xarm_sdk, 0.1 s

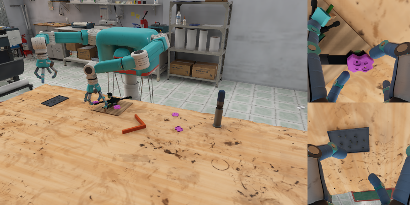R 520 -301 179, -1 0 -100, 55 -84 0, 51, tips 0 -33 113, 96 0 108, 0 32 113, -92 0 112. L 473 6 48, 1 2 -100, 100 -1 1, 47, tips 0 30 111, 78 0 121, 0 -30 111, -77 0 121. Base. Camera 1450 790 635, -83 -34 -44, -38 93 0
right.set_servo_cartesian([519.5, -300.8, 179.0, -179.9, 0.6, 33.2])
right.set_gripper_position(346)
right.move_thumb(0.0, -32.6, 113.4)
right.move_index(96.2, 0.0, 108.4)
right.move_middle(0.0, 32.2, 113.2)
right.move_ring(-92.2, 0.0, 112.0)
left.set_servo_cartesian([472.6, 6.0, 48.4, 179.3, -1.3, 89.2])
left.set_gripper_position(317)
left.move_thumb(0.0, 30.0, 111.0)
left.move_index(78.0, 0.0, 120.9)
left.move_middle(0.0, -30.4, 111.3)
left.move_ring(-77.0, 0.0, 120.8)
base.move(0.0, 0.0, 0.0)

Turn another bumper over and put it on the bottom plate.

right.set_servo_cartesian([519.9, -300.5, 179.5, -179.9, 0.6, 33.2])
right.move_index(95.3, 0.0, 109.0)
right.move_middle(0.0, 32.5, 113.3)
right.move_ring(-96.1, 0.0, 108.1)
left.set_servo_cartesian([472.6, 13.1, 57.9, 179.6, -0.7, 89.2])
left.set_gripper_position(316)
left.move_thumb(0.0, 30.1, 111.0)
left.move_index(74.6, 0.0, 122.4)
left.move_middle(0.0, -30.3, 111.5)
left.move_ring(-76.4, 0.0, 120.5)
